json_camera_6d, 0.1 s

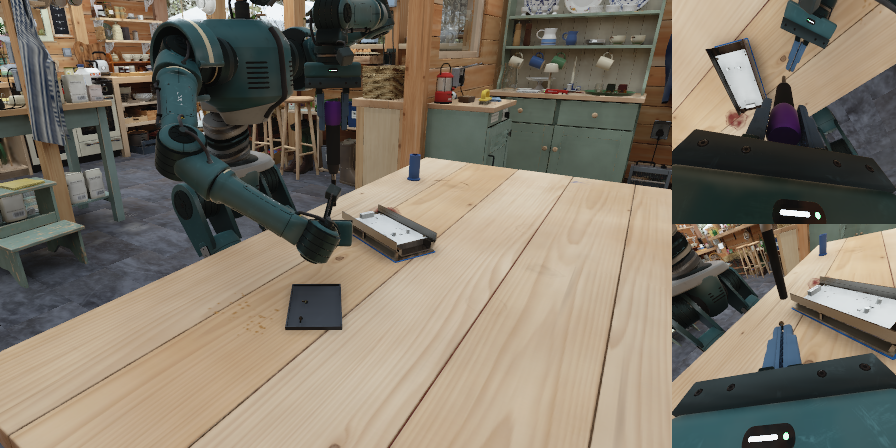R -17 4 982, 7 -13 99, 100 3 -7, 2. L -6 -208 929, 1 93 36, -100 3 -6, 35. Base. Camera 436, 0 -93 -36
{"right": {"position": [-0.017, 0.004, 0.982], "rotation": [0.020, -0.991, -0.134, 0.997, 0.029, -0.066], "gripper": 0.002}, "left": {"position": [-0.006, -0.208, 0.929], "rotation": [0.068, 0.358, -0.931, -0.998, 0.034, -0.060], "gripper": 0.035}, "base": [0.000, 0.000, 0.000]}

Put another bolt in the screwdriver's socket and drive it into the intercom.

{"right": {"position": [-0.017, 0.004, 0.982], "rotation": [0.020, -0.991, -0.134, 0.997, 0.029, -0.066], "gripper": 0.000}, "left": {"position": [-0.014, -0.201, 0.919], "rotation": [0.070, 0.358, -0.931, -0.998, 0.028, -0.064], "gripper": 0.000}, "base": [0.000, 0.000, 0.000]}
